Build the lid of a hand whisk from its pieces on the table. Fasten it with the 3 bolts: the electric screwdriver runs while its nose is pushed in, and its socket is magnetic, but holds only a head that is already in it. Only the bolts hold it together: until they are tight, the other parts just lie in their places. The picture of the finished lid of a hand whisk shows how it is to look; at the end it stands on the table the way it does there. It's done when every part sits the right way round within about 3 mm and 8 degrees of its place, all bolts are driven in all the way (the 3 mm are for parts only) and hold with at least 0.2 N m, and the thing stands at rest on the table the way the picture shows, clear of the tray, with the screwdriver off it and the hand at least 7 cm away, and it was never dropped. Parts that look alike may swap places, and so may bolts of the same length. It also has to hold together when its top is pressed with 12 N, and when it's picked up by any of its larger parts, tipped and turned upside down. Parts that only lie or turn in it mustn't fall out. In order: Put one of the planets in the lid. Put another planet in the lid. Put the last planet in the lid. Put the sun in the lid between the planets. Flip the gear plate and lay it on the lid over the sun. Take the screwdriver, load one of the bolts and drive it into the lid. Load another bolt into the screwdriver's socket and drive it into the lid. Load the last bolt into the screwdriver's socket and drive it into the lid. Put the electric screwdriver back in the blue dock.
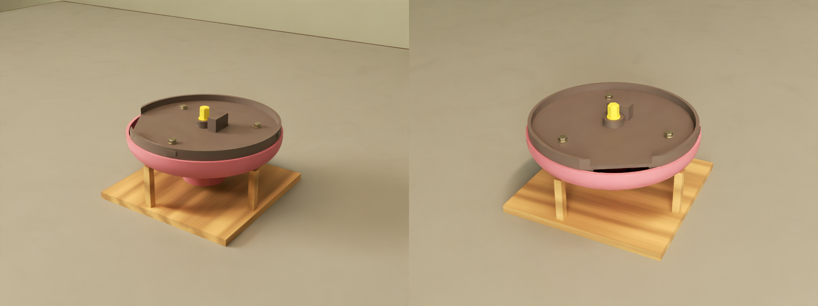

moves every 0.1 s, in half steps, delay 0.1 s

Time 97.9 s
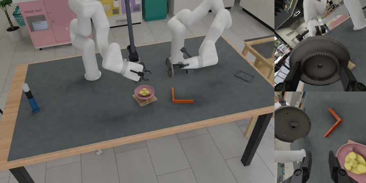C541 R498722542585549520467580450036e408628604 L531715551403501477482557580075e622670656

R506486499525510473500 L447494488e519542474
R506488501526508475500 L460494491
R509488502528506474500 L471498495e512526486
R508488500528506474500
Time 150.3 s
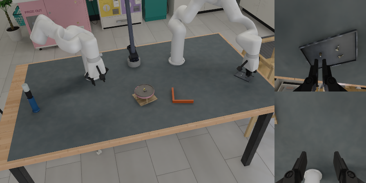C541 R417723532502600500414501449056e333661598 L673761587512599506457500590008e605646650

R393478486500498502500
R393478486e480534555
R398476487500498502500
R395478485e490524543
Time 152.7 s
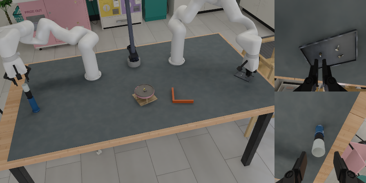C541 R315708518500600500417500445056e326675618 L673761588512599506457500590008e605646650

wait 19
L500502500
L500508500
L500514500
L500512500
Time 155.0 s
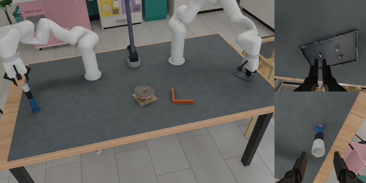C541 R315708518500600500417500445056e326675618 L673762588512599506457500590008e606647650

L500506500
L500506500
hold
L500506500
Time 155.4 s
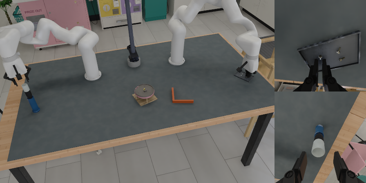C541 R315708518500600500417500445056e326675618 L673764588512599506457500590008e606648650

hold
L500504500
hold
L500502500500502500492
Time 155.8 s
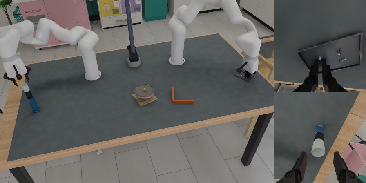C541 R315708518500600500417500445056e326675618 L674764588512599506457500590008e606648650

hold
L500502500500500500500
hold
hold
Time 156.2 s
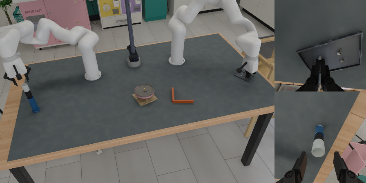C541 R315708518500600500417500445056e326675618 L674764588512599506458500591003e607648650

hold
hold
hold
hold
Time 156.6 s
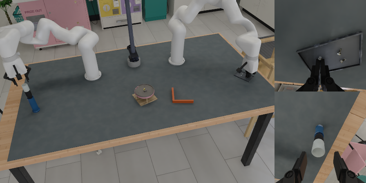C541 R315708518500600500417500445056e326675618 L674764588512599506458500591002e607648650

hold
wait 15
R505514503
R507530507
R505548507
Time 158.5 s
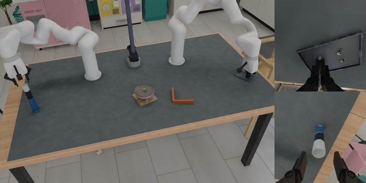C541 R315711519500600500417500445056e326677620 L674764588512599506458500591002e607648650

R501554504e492530514
R500556502
R498546502
R500532500
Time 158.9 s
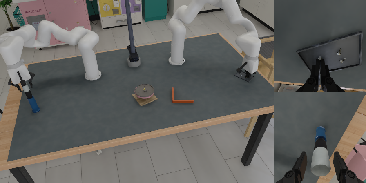C541 R315722520500600500417500445056e324682622 L674764588512599506458500591002e607648650

R500526500
R500512498
hold
hold
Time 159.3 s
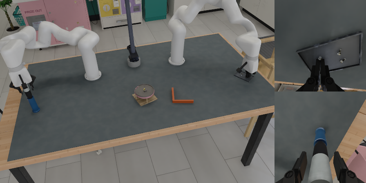C541 R315725519500600500417500445056e324683623 L674764588512599506458500591002e607648650

R500500500500500500460
R500500500500500500460
R500500500500500500460
R500500500500500500460
R500500500500500500460
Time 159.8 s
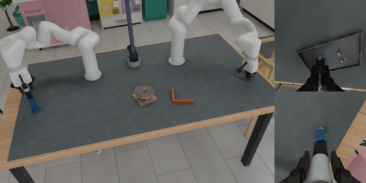C541 R315725519500600500417500445036e324683623 L674764588512599506458500591002e607648650

hold
hold
hold
hold
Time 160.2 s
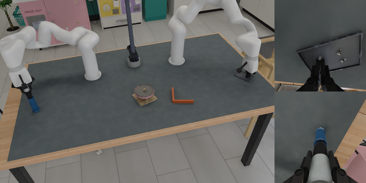C541 R315725519500600500417500445034e324683623 L674764588512599506458500591002e607648650

hold
hold
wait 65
R500494502 L500494500
R500480502 L500480500
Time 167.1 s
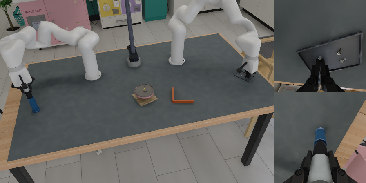C541 R315725519500600500417500445034e324683623 L673764588512599506458500591002e606648650

R500460502e503488493 L493464497
R502436498 L477456494501502506500
R502424498 L451460489500504512500e465472499
R504416497 L425470482501506518500
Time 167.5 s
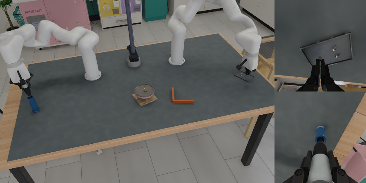C541 R316714519500600500417500445034e325678621 L668756587509599506459498591002e601643651

R500418500 L406482475500508522500
R498412500e510464478 L397488475501508524500
R504418499 L398492477501508526500
R520422500 L393492472499508527500e485490499
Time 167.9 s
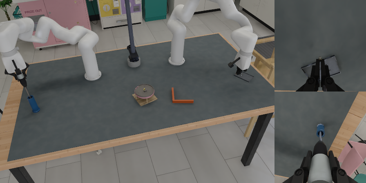C541 R316697520500600500416500445034e328670616 L648753581493600506465492593002e596639651

R547434501 L393494474499508527500
R577462510 L391494472499508527500
R596486514e505496515 L393494472499508529500e502502502
R605500517 L394492469499508527500
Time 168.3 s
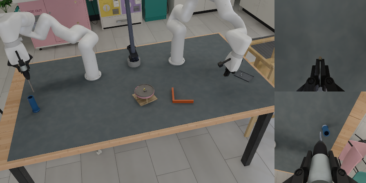C541 R331688521500600500417500445034e330666617 L625751575475597506473487595002e594638651

R605500515 L397492471497508527500
R609498516e503496507 L392492470497508527500
R607496514 L396492469497508527500
R605498515e503492495 L392492468497508527500e521514494
